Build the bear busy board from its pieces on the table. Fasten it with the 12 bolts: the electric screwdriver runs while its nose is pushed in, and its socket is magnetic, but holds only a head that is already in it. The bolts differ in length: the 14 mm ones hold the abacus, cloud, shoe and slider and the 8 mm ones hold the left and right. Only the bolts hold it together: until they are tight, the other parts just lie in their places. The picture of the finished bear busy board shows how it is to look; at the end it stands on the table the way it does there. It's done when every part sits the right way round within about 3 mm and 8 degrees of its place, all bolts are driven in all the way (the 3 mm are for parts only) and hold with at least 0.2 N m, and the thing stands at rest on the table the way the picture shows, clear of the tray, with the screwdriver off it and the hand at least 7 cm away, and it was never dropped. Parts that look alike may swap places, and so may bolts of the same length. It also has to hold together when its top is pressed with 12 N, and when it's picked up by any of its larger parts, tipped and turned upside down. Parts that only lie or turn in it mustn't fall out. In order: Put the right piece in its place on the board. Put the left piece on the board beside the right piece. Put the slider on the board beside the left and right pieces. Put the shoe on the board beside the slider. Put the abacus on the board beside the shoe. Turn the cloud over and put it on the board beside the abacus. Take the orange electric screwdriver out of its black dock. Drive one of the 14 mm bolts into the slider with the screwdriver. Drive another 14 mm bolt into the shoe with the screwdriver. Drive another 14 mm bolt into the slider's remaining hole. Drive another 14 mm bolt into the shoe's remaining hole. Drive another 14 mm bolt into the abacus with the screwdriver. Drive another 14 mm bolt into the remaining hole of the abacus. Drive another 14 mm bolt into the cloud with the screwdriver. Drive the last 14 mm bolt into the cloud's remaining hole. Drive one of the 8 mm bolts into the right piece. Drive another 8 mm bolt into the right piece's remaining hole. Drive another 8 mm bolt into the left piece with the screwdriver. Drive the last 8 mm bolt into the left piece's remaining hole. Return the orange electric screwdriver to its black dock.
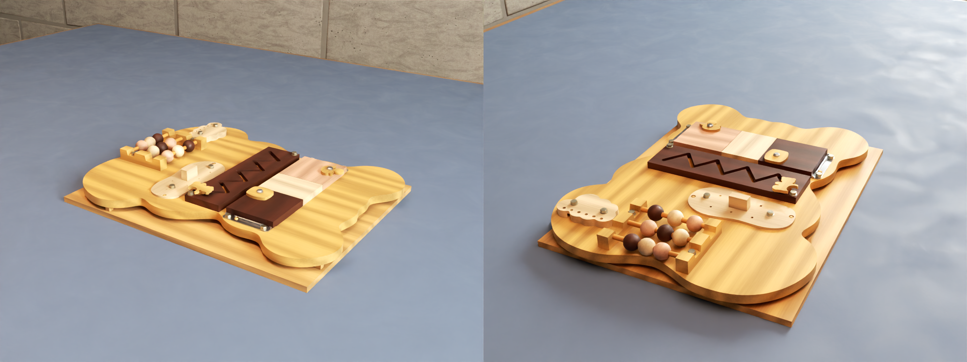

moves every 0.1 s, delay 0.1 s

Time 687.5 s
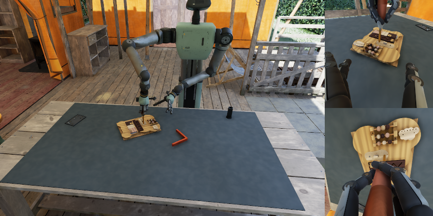C531 R461710592487599511532514406027t500485644i523493644m500530647r477498645e439596634 L496722624435542437431500572126t500576645i523398630m500426647r477398629e611671698

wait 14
Ri500501501r500500501e495574531
Re495574531
hold
Rr500499499
hold
hold
hold
Rt500519490i500502501m500468490r500501501
Rt500514493i500503501m500472492r500502501
R500503502t500509496i500504502m500476495r500503501
Rt500505498i500505502m500479496r500504501
R501503502500500499500t500504498m500481497
R501503503499500498500t500503499i500505502m500482497
R500503503498500498500t500502499i500505502m500484498
R500503504497500497500m500485498r500504502
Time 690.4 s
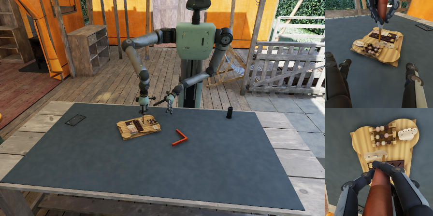C531 R461710592490599508532511406028t500483644i523495645m500529647r477499645e437595636 L496722624435542437431500572126t500576645i523398630m500426647r477398629e611671698

R501503504497500496500t500502499m500486498
R500503503497500496500m500487498
R501502503497500496500t500502500m500488498r500503501
R501502502498500496500
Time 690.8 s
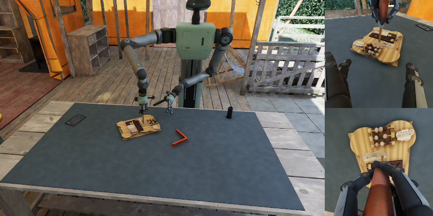C531 R460710592495600503532505405029t500482644i523495645m500528648r477500646e434595642 L496722624434542437431500572126t500576645i523398630m500426647r477398629e611671698

R502502502498500496500m500489498
hold
R502502501t500503499m500490498
Rr500504501
